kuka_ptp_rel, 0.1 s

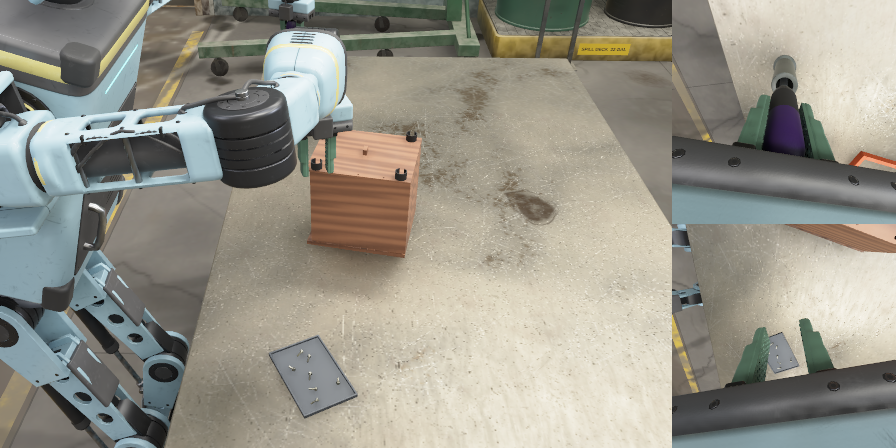R joints 116 7 -95 92 -82 86 -23, 429 39 267, 0 -1 -100, 95 30 -1, 33. L joints 86 85 -76 52 -87 83 -143, 328 775 190, -1 0 -100, 94 -34 -1, 30. Torso joints 471. Base. Camera 485 -937 881, -2 80 -60, 100 2 0

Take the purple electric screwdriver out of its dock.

R: PTP_REL {A1 -1.02, A2 2.76, A3 -1.28, A4 2.64, A5 -1.53, A6 -0.94, A7 1.12}
R: GRIP(26.1)
L: PTP_REL {A1 2.62, A2 -0.11, A3 2.33, A4 -0.27, A5 -2.82, A6 4.05, A7 -0.21}
L: GRIP(0.3)
